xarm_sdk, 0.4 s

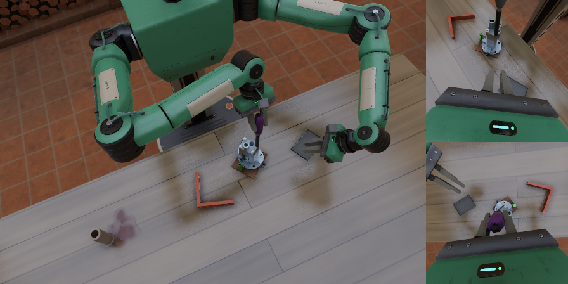R 488 87 253, 35 3 -94, 9 -100 0, 28. L 584 218 159, -48 -52 -70, -73 69 0, 15. Camera 897 -158 1062, -45 10 -88, 39 92 -9
right.set_servo_cartesian([487.9, 87.1, 253.4, -180.0, -20.3, 5.4])
right.set_gripper_position(216)
left.set_servo_cartesian([583.8, 217.9, 158.6, -179.7, -45.3, -133.5])
left.set_gripper_position(113)

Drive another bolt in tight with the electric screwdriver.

right.set_servo_cartesian([487.7, 86.8, 257.1, -179.9, -20.2, 5.4])
right.set_gripper_position(0)
left.set_servo_cartesian([584.3, 218.1, 158.1, -179.7, -45.2, -133.5])
